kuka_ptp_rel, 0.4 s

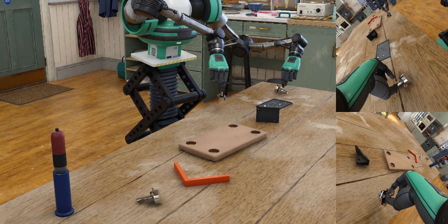R joints 115 30 -121 115 62 -84 126, 481 -112 114, 0 -1 -100, 81 -59 0, 4, tips 15 33 124, 16 59 125, 7 44 65, -10 42 57, -22 41 52. L joints 22 40 3 87 75 -96 -65, 462 346 45, -8 -2 -100, -36 93 1, 7, tips 15 -31 123, 16 -63 124, 7 -43 73, -10 -40 65, -22 -39 58. Torso joints 232. Base. Camera 1717 -1441 594, -73 61 -31, 65 76 -1

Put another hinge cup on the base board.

R: PTP_REL {A1 0.03, A2 0.03, A3 0.00, A4 0.10, A5 -0.01, A6 -0.04, A7 0.06}
R: GRIP(0.0)
R: SET_thumb({thumb_x 1.8, thumb_y 0.4, thumb_z -0.2})
L: PTP_REL {A1 -0.53, A2 -0.61, A3 -0.55, A4 -1.12, A5 -0.63, A6 1.33, A7 -1.27}
L: GRIP(14.1)
L: SET_thumb({thumb_x -1.0, thumb_y 10.4, thumb_z 1.8})
L: SET_index({index_x -1.0, index_y -10.9, index_z 1.8})
L: SET_middle({middle_x 0.0, middle_y 0.0, middle_z 1.8})
L: SET_ring({ring_x 0.0, ring_y 0.0, ring_z 1.8})
L: SET_little({little_x -0.2, little_y 0.0, little_z 2.7})
